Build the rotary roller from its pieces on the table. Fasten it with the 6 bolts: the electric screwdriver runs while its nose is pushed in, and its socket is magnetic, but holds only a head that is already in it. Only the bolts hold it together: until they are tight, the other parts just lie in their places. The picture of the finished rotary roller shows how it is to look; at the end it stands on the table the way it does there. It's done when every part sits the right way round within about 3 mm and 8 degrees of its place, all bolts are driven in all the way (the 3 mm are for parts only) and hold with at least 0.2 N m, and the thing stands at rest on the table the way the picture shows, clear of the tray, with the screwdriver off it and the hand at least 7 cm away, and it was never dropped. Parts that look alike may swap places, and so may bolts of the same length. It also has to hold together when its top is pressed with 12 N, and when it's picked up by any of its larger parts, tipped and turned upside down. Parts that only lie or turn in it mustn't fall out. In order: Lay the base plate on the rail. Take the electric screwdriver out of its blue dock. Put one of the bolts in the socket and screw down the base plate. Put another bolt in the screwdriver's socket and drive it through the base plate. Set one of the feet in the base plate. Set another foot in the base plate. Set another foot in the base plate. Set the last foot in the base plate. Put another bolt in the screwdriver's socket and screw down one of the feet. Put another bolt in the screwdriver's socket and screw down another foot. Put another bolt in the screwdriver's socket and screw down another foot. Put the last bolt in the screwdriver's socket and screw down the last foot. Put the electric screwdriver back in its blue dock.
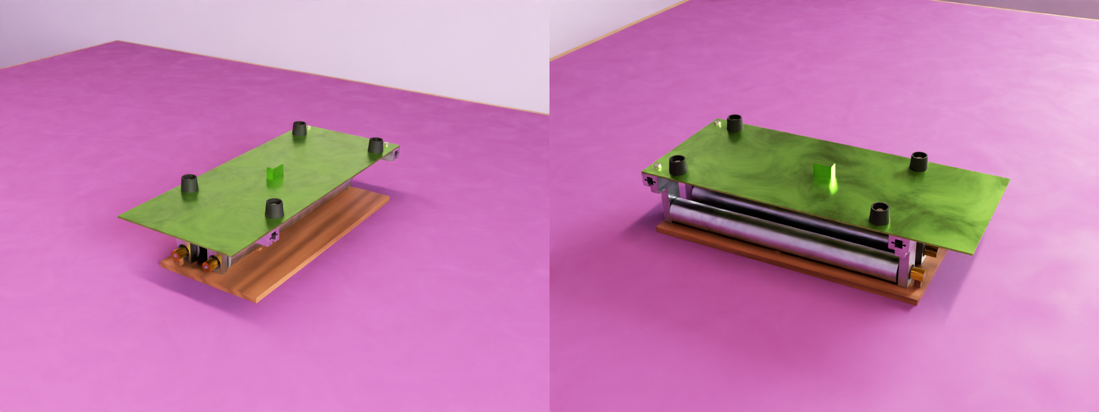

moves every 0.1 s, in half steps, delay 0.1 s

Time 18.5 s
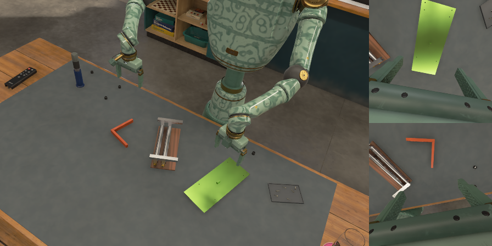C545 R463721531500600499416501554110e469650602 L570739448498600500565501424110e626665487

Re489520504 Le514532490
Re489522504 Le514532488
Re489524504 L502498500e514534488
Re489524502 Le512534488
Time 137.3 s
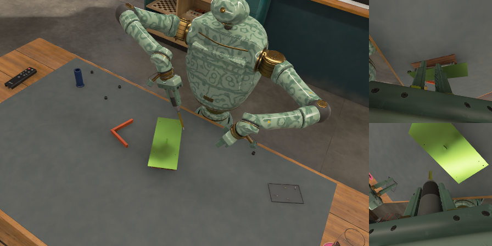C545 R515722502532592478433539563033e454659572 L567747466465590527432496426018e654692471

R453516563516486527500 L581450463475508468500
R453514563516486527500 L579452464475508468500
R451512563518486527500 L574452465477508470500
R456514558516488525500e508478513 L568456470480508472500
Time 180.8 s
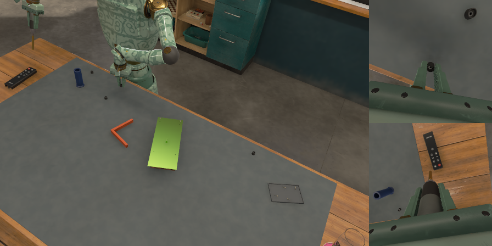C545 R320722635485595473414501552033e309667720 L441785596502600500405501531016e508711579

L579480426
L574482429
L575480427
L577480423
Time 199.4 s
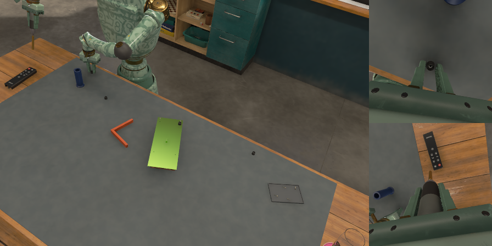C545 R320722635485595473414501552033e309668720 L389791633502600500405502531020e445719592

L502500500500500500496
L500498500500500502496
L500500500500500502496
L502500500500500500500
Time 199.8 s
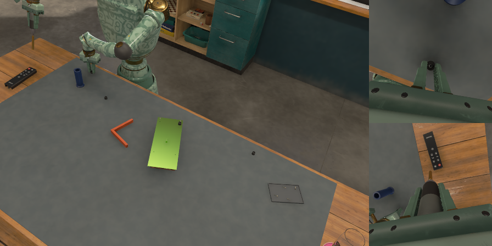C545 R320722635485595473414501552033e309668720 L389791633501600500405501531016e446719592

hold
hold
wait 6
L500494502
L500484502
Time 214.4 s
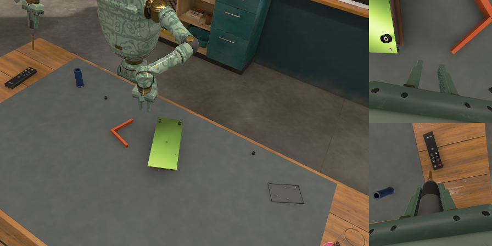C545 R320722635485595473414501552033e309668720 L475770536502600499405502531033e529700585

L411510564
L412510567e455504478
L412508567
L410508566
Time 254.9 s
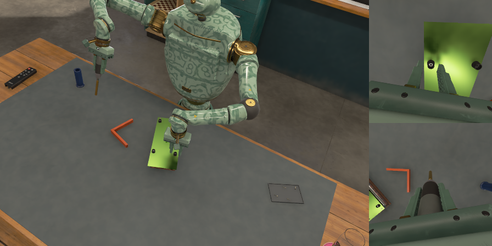C545 R425722547485595474416501554033e415668633 L519770468502600501406501533030e590706483

L576484484500554500500
L593488479500566500500
L599492478500568500500
L601492478500568500500
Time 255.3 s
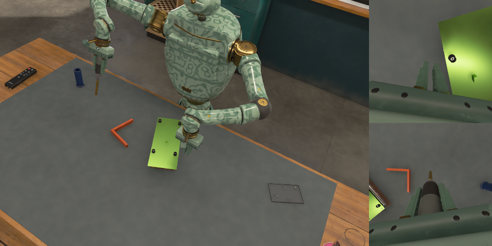C545 R425722547485595474416501554033e415668633 L533766465502600500423501563011e604705483

L598490483500568500500
L598484483500568500500
L600482482500568498500
L603486480500568498500
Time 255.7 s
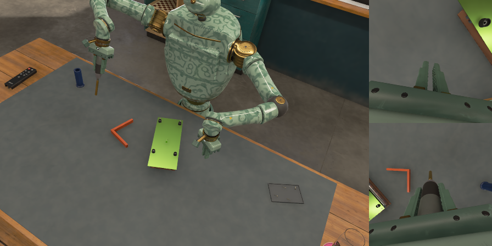C545 R425722547485595474416501554033e415668633 L552764461501600499462502592011e622704488

L602492482500568500500
L600494486500568500500
L597496489498568500500
L597496489498566500500
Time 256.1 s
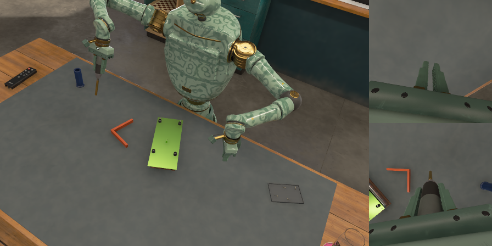C545 R425722547485595474416501554033e415668633 L573762458500600498510502600011e637701496

L595494487500564500500
L583492489500554498500
L564492492500542498500
L539494496500524500500
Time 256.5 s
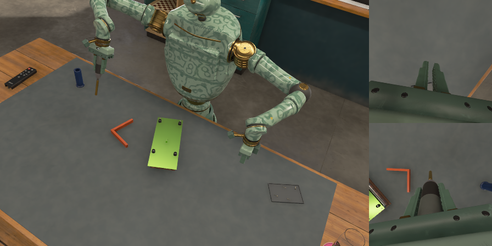C545 R425722547485595474416501554033e415668633 L592761457500600498552502586011e648697505

L516498499500510500500
hold
hold
L500498500
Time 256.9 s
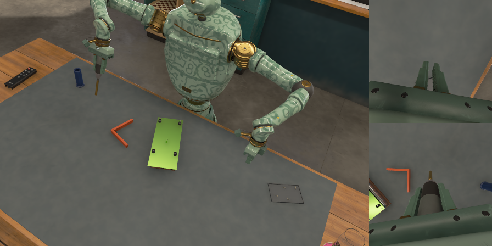C545 R425722547485595474416501554033e415668633 L597760456500600498561502579011e650696507

hold
B500504500
B500514500
B500526500
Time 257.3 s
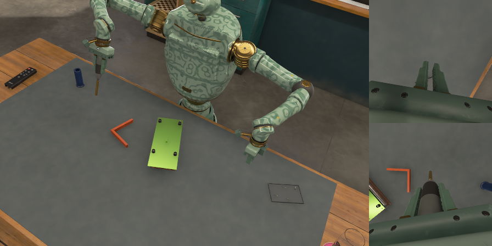C545 R425722547485595474416501554033e416668633 L597760456500600498561502579011e650696506

B501537500
B501546500
B501551500
B501552500
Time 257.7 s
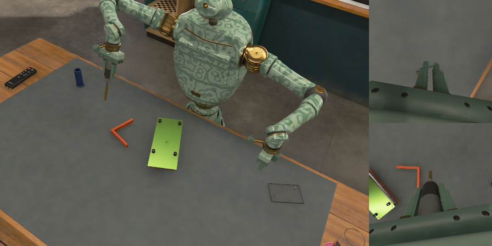C545 R439722538485595474416501554033e428668625 L611760447500600498561502579011e662696499

B501549500
B501543500
B500534500
B500522500
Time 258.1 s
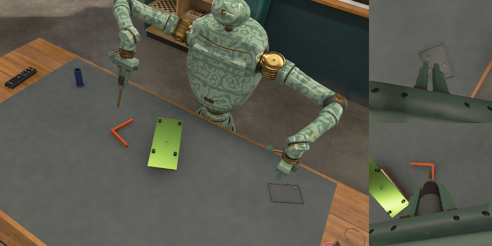C545 R456722527484595474416501554033e444668614 L628761436500600498561502579011e679696488

B500510500
hold
hold
hold
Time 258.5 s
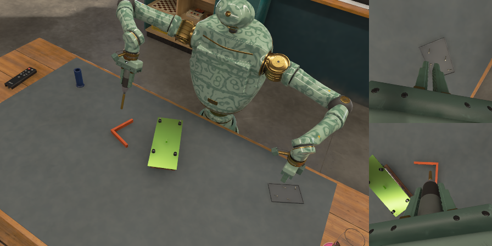C545 R459722526485595474416501554033e449668611 L631760434500600498561502579011e684696485

hold
hold
hold
hold
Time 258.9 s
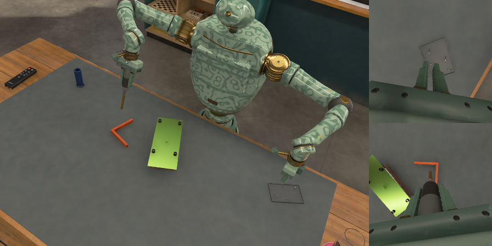C545 R459722526485595474416501554033e449668611 L631760434500600498561502579011e684696485

hold
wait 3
L500504502
L497526504
L493552505
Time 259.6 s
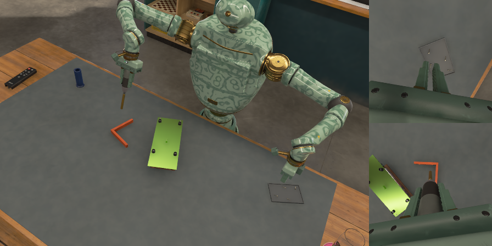C545 R459722526485595474416501554033e449668611 L631761435500600498561502579011e684696485

L493574507
L492582509
L497574508498502500500
L499560506
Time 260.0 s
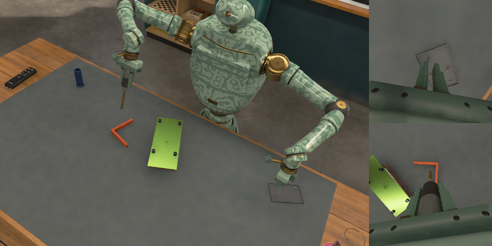C545 R459722526485595474416501554033e449668611 L629777436500600498561501579011e682700483

L500548502
L500538500
L500522500
hold
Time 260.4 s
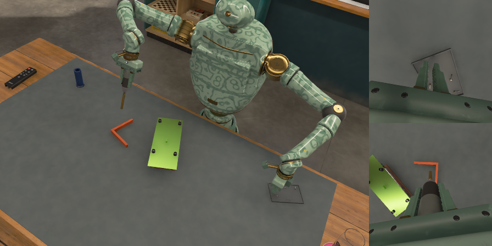C545 R459722526485595474416501554033e449668611 L629786436500600498562502579011e680704482

hold
hold
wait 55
L504500499
L507504495500498500500
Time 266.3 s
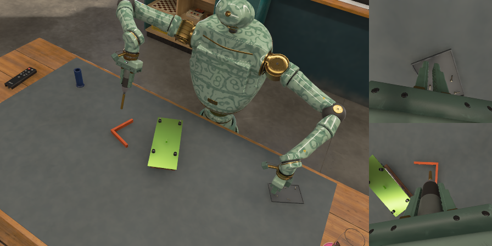C545 R459722526485595474416501554033e449668611 L629787436500600497562502579011e680704482

L507506495
L507504495
L509504495500498500500
L507504493
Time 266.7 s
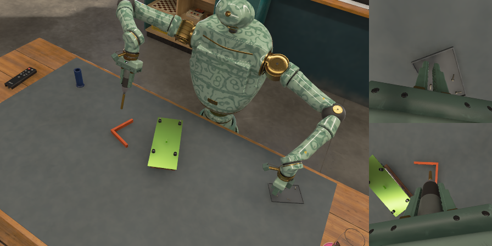C545 R459722526485595474416501554033e449668611 L630788435500600497561502579011e680705482

L505506495
L505504495500498500500
L507506495
L505506497
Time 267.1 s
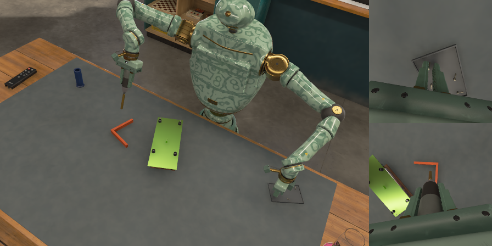C545 R459722526485595474416501554033e449668611 L632789434500600498559502580011e680705482

L504508499
L504508501
L502510500
L502510500
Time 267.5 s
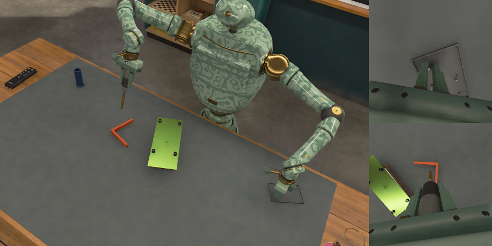C545 R459722526485595474416501554033e449668611 L632791433500600498559502580011e679706482

hold
L500500500
hold
hold
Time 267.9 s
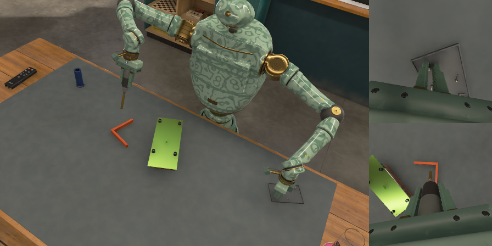C545 R459722526485595474416501554033e449668611 L632791433500600498559502580010e679706482

hold
hold
hold
L500500502500500500490
hold
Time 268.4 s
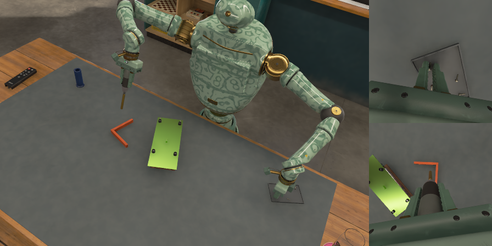C545 R459722526485595474416501554033e449668611 L632791433500600498559502580007e679706482

hold
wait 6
L508496501
L516490501
L516492501
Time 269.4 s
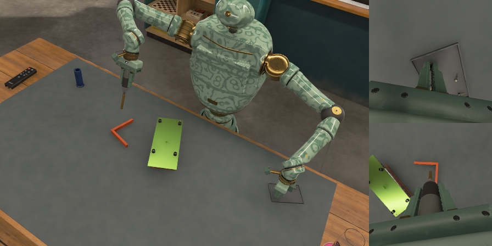C545 R459722526485595474416501554033e449668611 L633791433500600498559502580006e679706482

L510502500
L504508499
hold
hold
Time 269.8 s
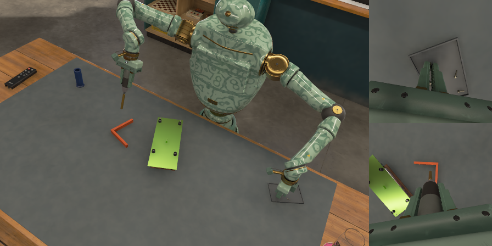C545 R459722526485595474416501554033e449668611 L635791433500600498559502580006e680705483

hold
hold
L500500502500500500515
L500500502500500500511
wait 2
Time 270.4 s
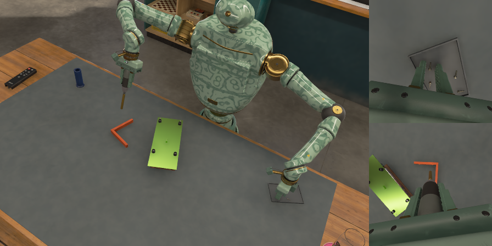C545 R459722526485595474416501554033e449668611 L635791433500600498559502580021e680705483

hold
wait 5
L502498500500500500492
L500488502
L495476505
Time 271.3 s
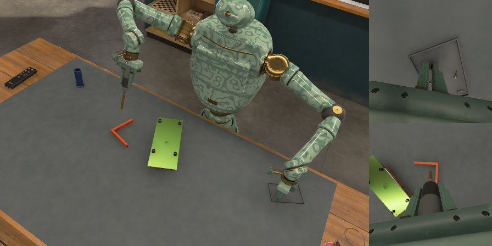C545 R459722526485595474416501554033e449668611 L635791433500600498559501580008e680705483

L487476508
L482486511
L485494508
hold
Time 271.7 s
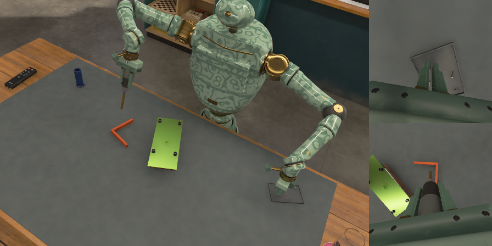C545 R459722526485595474416501554033e449668611 L632787435500600498559502580008e681704483

L500498502
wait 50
L502500500500496500500
L504502499500492502500
L509504497500488502500
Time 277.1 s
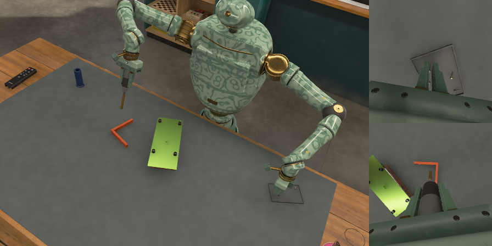C545 R459722526485595474416501554033e449668611 L632787435500600498559502581008e681704483

L509504497500484500500
L508506499500486500500
L506506499500490500500
L506508499
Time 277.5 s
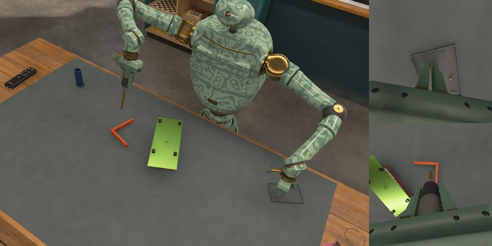C545 R459722526485595474416501554033e449668611 L633788434500600498551502586008e681704483

L502510500
L500510502
L500508502
L500508502
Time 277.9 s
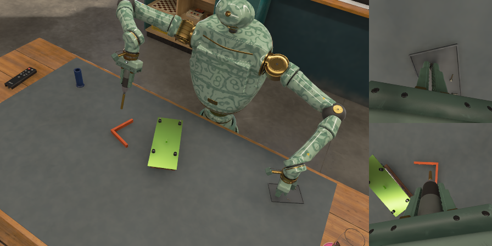C545 R459722526485595474416501554033e449668611 L634790434500600498549502587008e681705483

L500510500
L502508500
L500500500
hold
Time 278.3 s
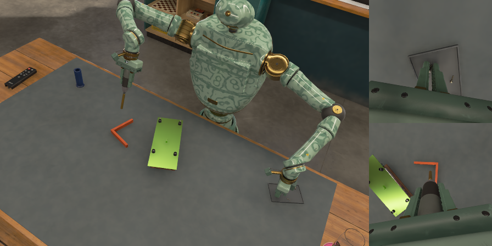C545 R459722526485595474416501554033e449668611 L634791434500600498549502587008e680705483

hold
hold
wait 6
L502500502500500500493
hold
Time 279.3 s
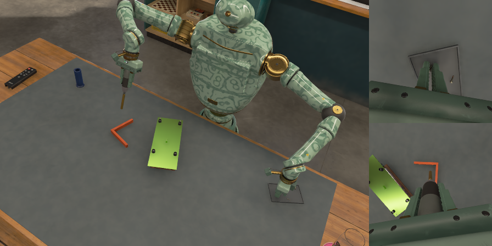C545 R459722526485595474416501554033e449668611 L634791434500600498549502587008e680705483

hold
hold
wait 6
L500500500500500500514
L500500500500500500506
